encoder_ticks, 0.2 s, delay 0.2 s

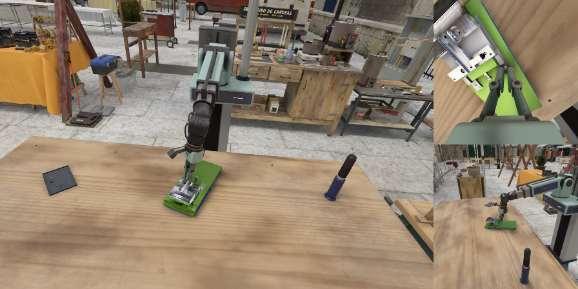R joints 5 77 40 40 -9 -70 49, 598 -82 55, 11 -15 -98, -79 -62 1, 6. Torso joints 670. Base. Camera 1270 -2 686, -82 3 -57, -1 100 8
2105,2923,40,40,1947,1254,2611,6,670,0,0,2048

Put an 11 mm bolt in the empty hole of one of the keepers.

2103,2920,40,40,1941,1259,2616,0,670,0,0,2048
